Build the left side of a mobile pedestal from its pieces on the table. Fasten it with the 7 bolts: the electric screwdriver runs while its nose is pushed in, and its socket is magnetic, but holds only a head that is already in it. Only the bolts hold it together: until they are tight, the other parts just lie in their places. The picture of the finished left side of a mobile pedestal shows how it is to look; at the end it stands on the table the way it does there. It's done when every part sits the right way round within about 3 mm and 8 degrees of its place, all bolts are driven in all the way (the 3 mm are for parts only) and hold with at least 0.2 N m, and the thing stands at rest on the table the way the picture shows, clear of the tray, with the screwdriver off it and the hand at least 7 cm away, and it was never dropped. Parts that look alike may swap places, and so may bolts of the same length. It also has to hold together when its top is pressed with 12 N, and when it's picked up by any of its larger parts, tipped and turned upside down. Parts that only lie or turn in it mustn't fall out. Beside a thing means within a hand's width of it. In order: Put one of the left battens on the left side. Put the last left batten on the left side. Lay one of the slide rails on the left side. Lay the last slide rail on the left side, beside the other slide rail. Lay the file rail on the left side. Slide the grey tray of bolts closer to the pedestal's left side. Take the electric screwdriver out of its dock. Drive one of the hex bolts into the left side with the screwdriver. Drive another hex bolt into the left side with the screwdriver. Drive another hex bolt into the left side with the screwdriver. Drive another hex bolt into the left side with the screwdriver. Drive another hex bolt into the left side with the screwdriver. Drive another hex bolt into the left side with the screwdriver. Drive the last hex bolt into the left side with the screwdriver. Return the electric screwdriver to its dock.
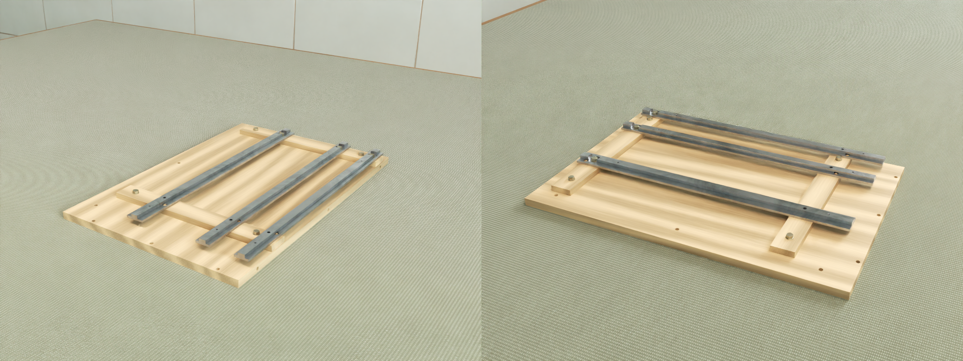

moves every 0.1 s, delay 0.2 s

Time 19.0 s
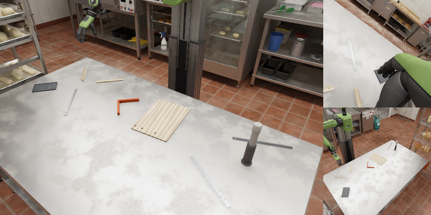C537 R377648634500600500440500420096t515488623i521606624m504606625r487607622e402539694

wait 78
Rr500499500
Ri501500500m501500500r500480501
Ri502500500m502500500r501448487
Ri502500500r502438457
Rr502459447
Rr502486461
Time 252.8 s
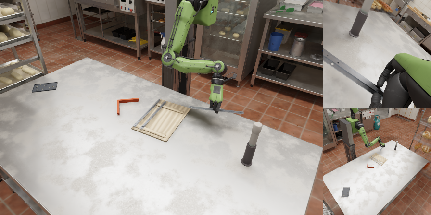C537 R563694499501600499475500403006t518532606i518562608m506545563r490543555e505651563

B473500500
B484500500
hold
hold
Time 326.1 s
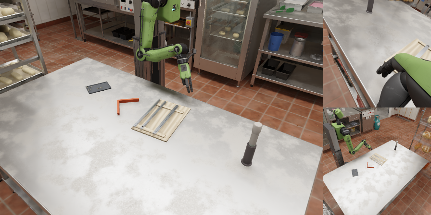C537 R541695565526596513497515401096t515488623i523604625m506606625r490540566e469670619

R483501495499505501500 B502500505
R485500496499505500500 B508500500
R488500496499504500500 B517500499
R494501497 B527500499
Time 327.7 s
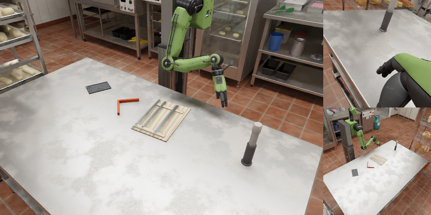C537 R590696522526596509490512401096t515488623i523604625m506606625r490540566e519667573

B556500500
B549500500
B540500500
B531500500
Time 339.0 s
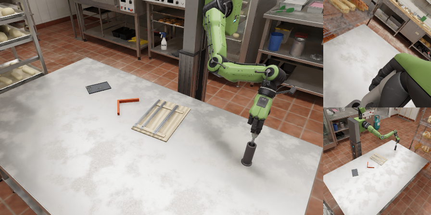C537 R590661425497600500443498418021t517518624i525554626m508555626r490543556e565632505

R501474501501499500500t499518496m497487493
R501482500
R501491500
Ri496488495
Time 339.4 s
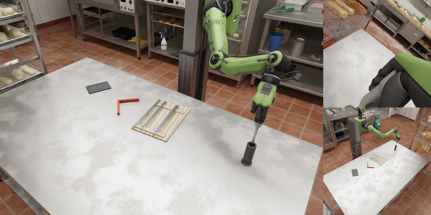C537 R590649425497600500444498417021t516518624i525553626m507555626r490543556e566628503

hold
hold
R501498500500500500500
hold
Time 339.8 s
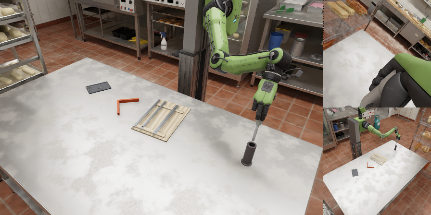C537 R590648425497600501444499417022t516517624i523554626m507555626r490543556e566628502

hold
R500499501
Ri498488495
hold
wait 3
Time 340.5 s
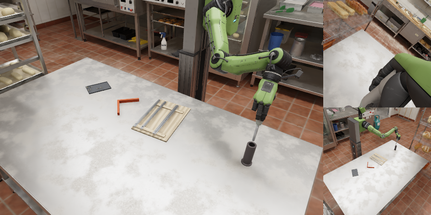C537 R591648425497600501444499417021t516517624i525553626m507555626r490543556e567628502

hold
hold
Rt501519496
hold
hold
hold
Rt501519497m498487493
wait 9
R500498501
R500493501
R500487501
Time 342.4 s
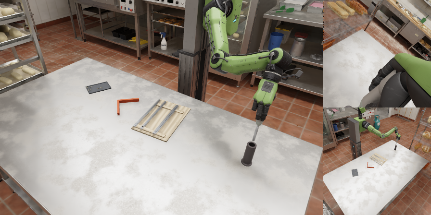C537 R591648425497600501444499417021t516517624i525553626m507554626r490543556e567628502

R501480501500500499500
R501476501500499499500
R501475501500499499500
R500478501
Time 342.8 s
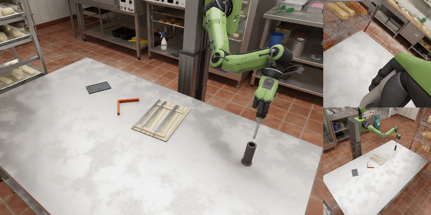C537 R591642425498600500444499417021t516517624i525553626m507554626r490543556e567625501

R500486500500500499500
hold
hold
R500499501
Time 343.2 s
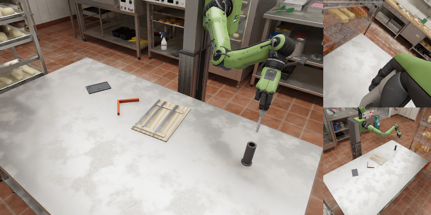C537 R591635425499600500445500417021t516517624i525553626m507554626r490543556e568622500

hold
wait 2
B500500501
R504499502500499500500 B500500511
R516499504500496498500 B500500529
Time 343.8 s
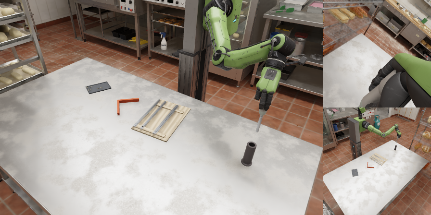C537 R591635425499600500445500417021t516517624i525553626m507554626r490543556e568623500

R532500508500493497500 B500500545
R538501511500492497500 B500500550
R526500509500494498500 B500500543
R501498501500500500500 B500500525
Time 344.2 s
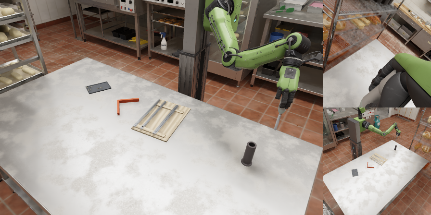C537 R622636431503600501462502408021t517517624i525553626m507554626r490543556e586624501

R476496491499505502500 B505500508
R464496486499508503500 B517500499
R471498487500507503500i497489496 B529500498
R489501492501504502500 B531500499
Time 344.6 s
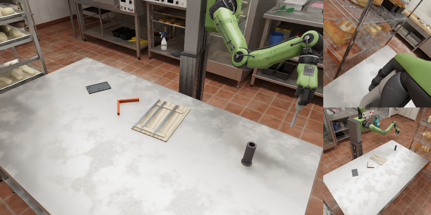C537 R626635430501600500462500407021t517517624i525553626m507554626r490543556e591624499

R499501498500502501500 B520500500
R496497502 B507500498
R488494503499501500500 B500500492
R484494500500502500500 B499500484
